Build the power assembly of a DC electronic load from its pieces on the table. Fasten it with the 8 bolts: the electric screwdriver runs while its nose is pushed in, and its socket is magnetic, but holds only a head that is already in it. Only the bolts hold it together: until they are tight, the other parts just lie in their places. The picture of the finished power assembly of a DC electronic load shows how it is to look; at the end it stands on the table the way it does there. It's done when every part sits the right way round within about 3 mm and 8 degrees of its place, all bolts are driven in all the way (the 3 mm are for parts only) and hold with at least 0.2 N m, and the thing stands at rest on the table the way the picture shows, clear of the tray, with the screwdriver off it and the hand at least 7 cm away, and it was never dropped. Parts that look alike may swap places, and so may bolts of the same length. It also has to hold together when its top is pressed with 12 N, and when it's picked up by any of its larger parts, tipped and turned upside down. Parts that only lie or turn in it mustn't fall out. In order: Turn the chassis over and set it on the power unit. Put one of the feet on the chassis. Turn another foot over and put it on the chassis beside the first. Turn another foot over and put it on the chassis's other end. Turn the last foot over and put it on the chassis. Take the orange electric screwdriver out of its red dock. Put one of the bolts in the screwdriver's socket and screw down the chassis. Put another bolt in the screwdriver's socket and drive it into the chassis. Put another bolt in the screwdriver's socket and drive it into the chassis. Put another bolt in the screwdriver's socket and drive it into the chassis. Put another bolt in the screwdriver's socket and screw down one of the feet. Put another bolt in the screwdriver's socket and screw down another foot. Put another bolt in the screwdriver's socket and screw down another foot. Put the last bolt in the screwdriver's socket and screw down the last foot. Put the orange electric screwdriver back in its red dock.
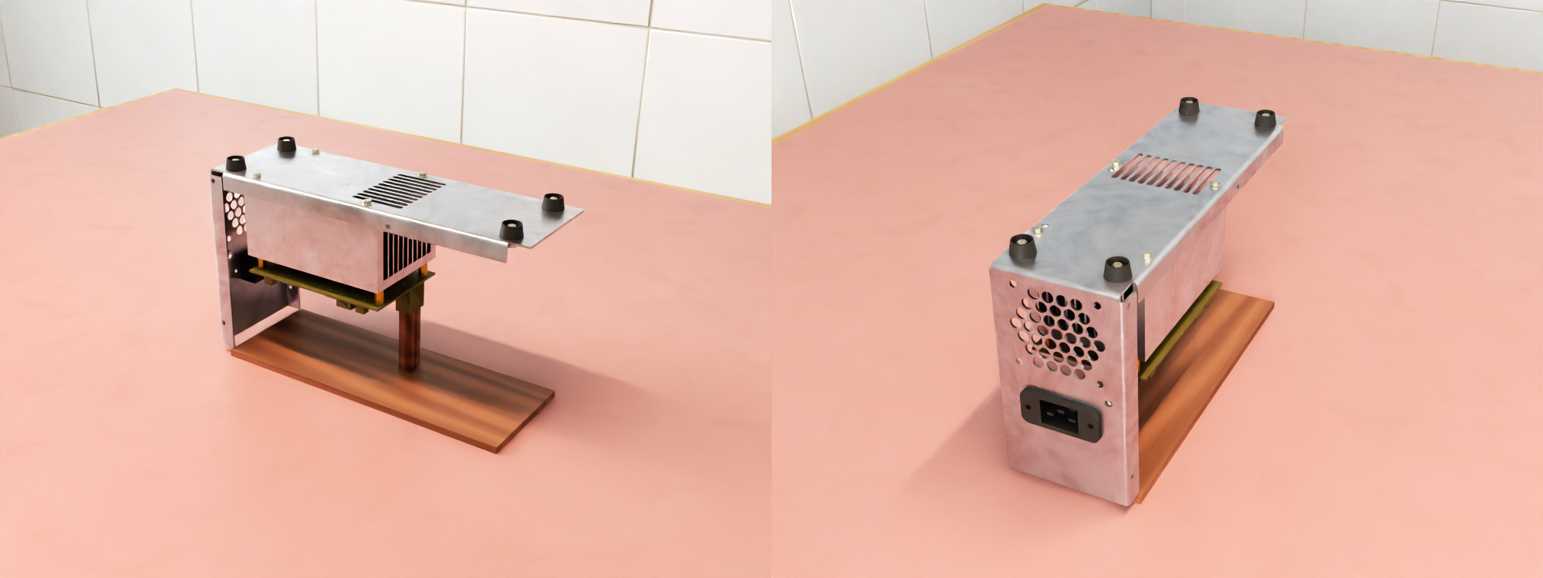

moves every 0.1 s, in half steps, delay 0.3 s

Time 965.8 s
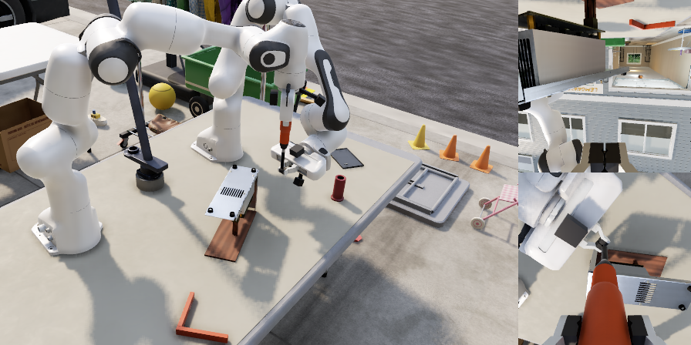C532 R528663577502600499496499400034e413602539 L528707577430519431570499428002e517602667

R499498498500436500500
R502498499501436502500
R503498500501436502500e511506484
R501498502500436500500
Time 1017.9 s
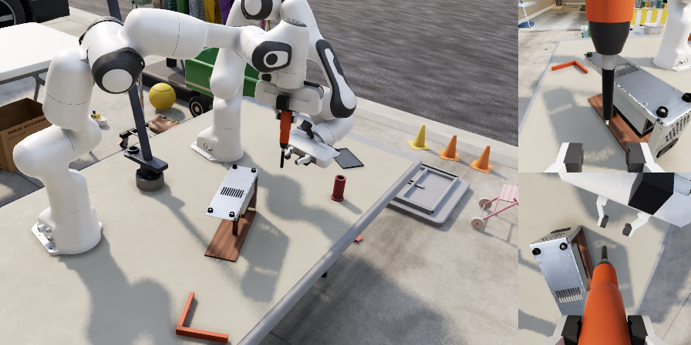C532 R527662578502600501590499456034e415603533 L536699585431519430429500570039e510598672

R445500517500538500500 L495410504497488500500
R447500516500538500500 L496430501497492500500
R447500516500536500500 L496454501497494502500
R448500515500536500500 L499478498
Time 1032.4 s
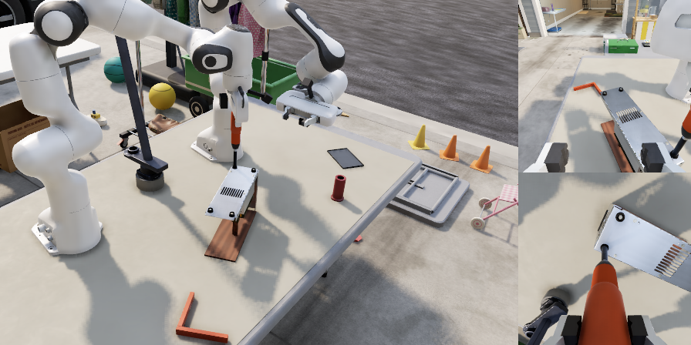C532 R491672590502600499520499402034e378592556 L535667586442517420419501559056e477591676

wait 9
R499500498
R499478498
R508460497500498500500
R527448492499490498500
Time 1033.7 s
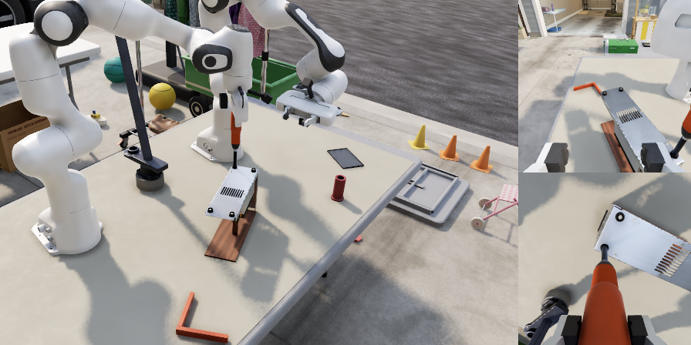C532 R491672590502600499520499402034e377592556 L535667586442517420419501559056e477591676

R551452484500482500500
R576464477500472500500
R589474472500466500500
R595478473500462500500
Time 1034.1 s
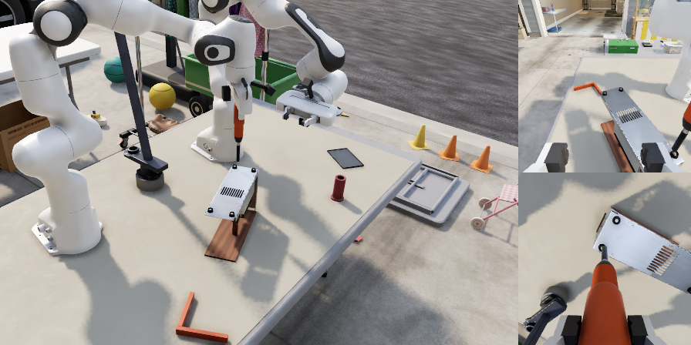C532 R494664588503600499525498403034e377592556 L535667586442517420419501559056e477591676

R594480471500464500500
R591484471500466500500
R579486472502470499500
R561488481502476499500e561534468
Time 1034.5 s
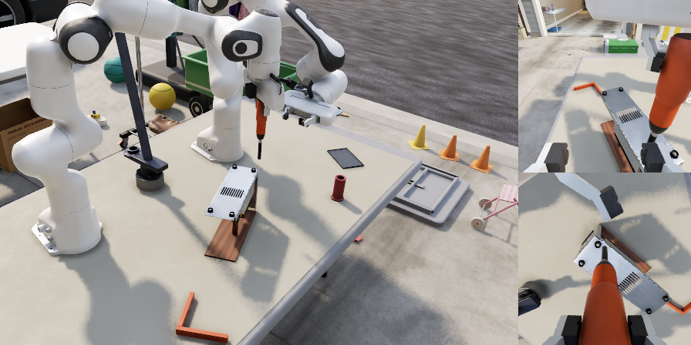C532 R512658583502600499548498412034e396594544 L535667586442517420419501559056e477591676

R537490489500486500500
R516494495500494500500
hold
R500498500
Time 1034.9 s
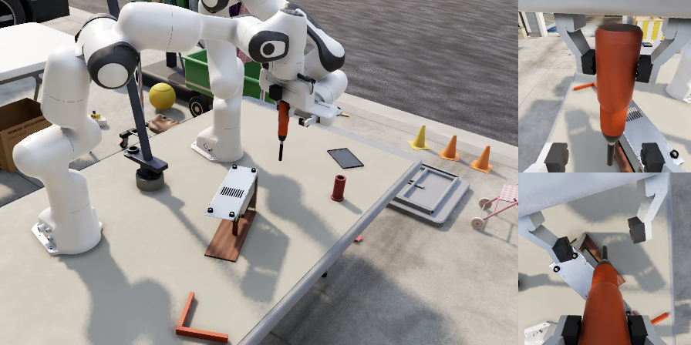C532 R527656578502600500565498424034e413602535 L535667586442517420419501559056e477591676

hold
R500498500
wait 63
L495502494
L485506481
L477508470
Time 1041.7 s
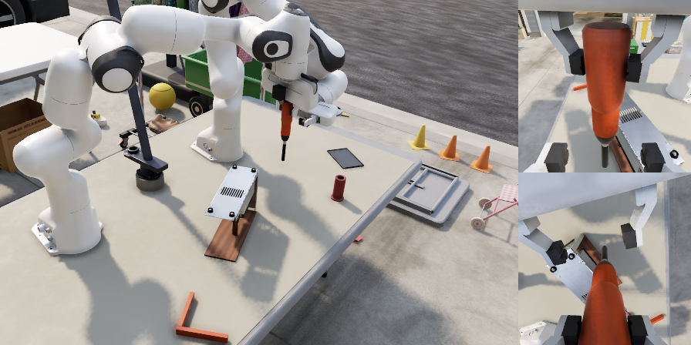C532 R528656578502600500566498425034e415603534 L535667586442517420419501559056e477591676

L475508464
L474508467
L478506471
L484504479
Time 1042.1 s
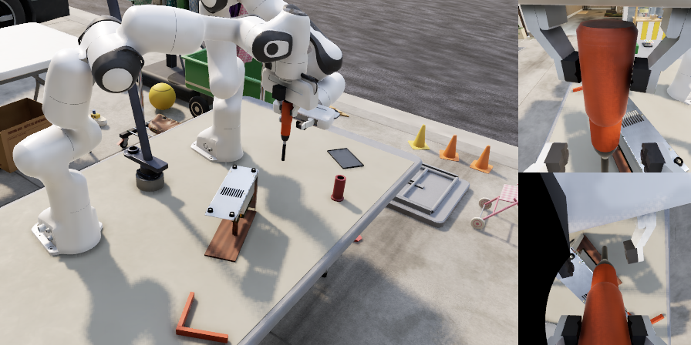C532 R528656578502600500566498425034e415603534 L532668581442517420419501559056e477591675

L491502489
hold
hold
L500500500499500498460
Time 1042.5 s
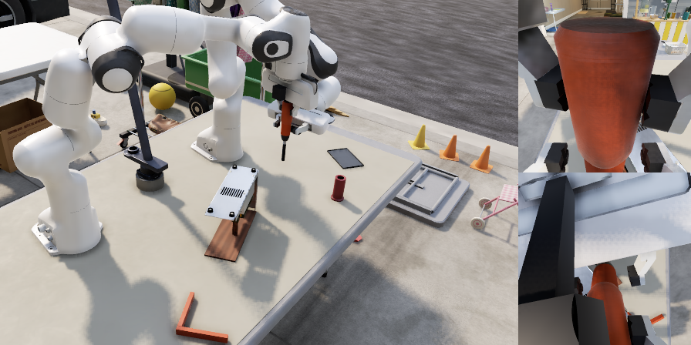C532 R528656578502600500566498425034e415603534 L527669576442517420419501559056e477591675

L500500500499500498460
L500500500500500500460
L500500500500500500460
L500500500500500500468
hold
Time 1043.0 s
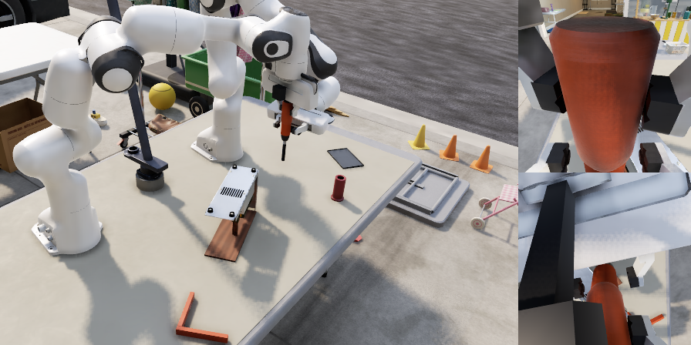C532 R528656578502600500566498425034e415603534 L527669576442517420419502559046e477591675

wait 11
R500500500500500500521
hold
hold
hold
L500498500
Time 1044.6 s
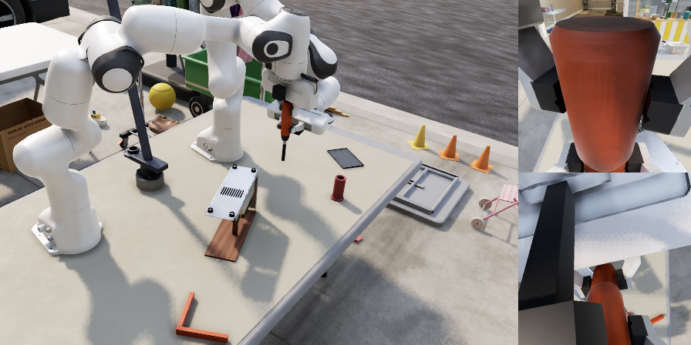C532 R528656578502600500566498425034e415603534 L527669576442517420419502559029e477591675

hold
R500496500
R498474501
R497452500
R491436492
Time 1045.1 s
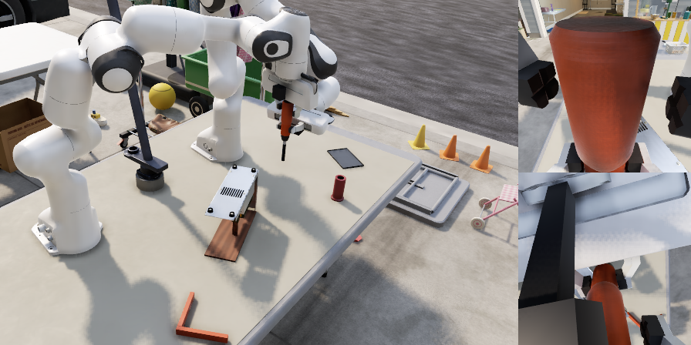C532 R528656578502600500566498425055e415603534 L527669576442517420419502559029e477591675

R481442479
R464462452
R444490427 L504500502
R434502414 L520506513
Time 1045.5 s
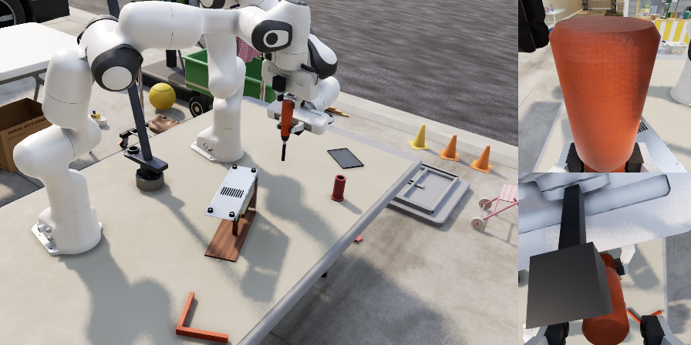C532 R528647577503600500566498425055e414602535 L527669576442517420419502559029e477591675

R433504413498500501500 L538514526
R436502410 L559524541
R439502411 L571530546
R440502412500502503500 L579534550501498502500
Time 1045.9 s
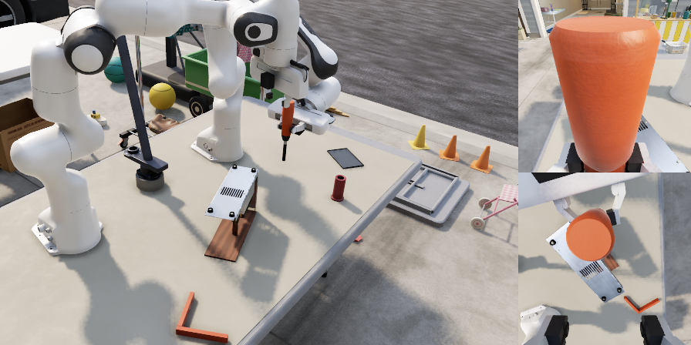C532 R517643564503600500566498425055e399595538 L529670577442517420419502559029e478591675

R440504415 L579534550
R440506415 L579532550
R442506421498500501500 L582532551
R454506437 L580532552500498500500
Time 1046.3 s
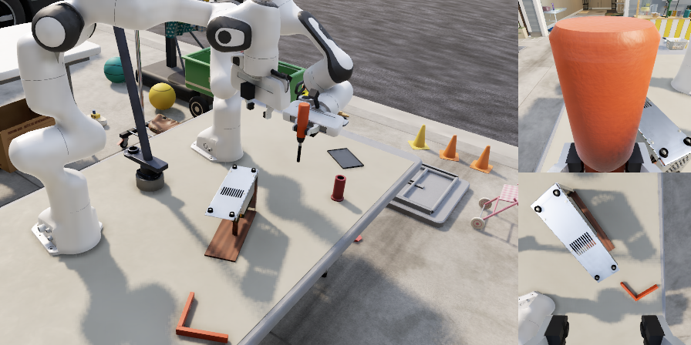C532 R505644546502600499566498425055e384592550 L543676586443517420419501558029e490592675

R468504459 L579532553
R485502481 L579532553
L580532552500498500500e568530523
R500500500 L579534550
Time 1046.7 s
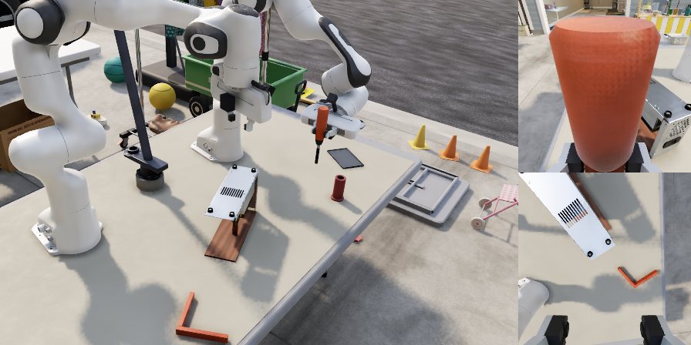C532 R493645530502600499566498425055e375592556 L559683597443517420418501558029e506595677

L574536547
L556544533
L535548519500498500500
L515544506
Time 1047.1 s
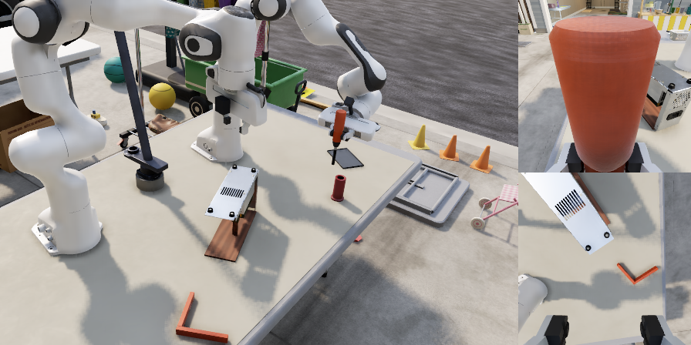C532 R491645527501600499566498425055e374592556 L576690608444517419418501557029e520602681

L506534501
L502518499
L500506500
hold
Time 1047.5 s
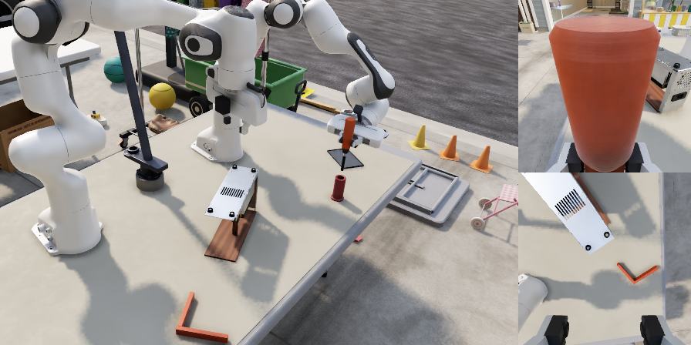C532 R491645527501600499566498425055e374592556 L584699613444517419418501557029e530608683

hold
hold
hold
hold
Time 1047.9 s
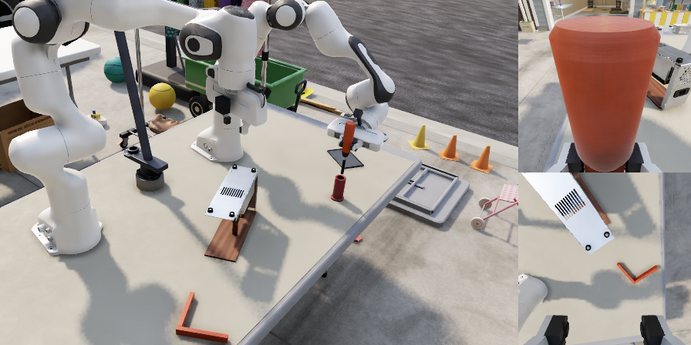C532 R491645527501600499566498425055e374592556 L584702613444517419418501557029e531609683

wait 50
L500502500
L499514498
L500530497
L500544497
L500550500
L500550500
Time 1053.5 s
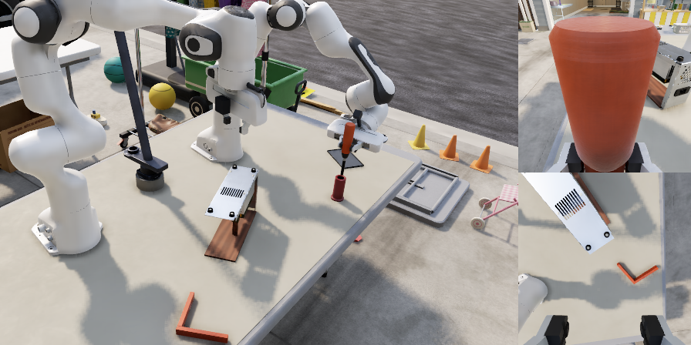C532 R491645527501600499566498425055e374592556 L584704613444518419418501557029e531610683

L500548500
L501546502
L501542502
L501532502
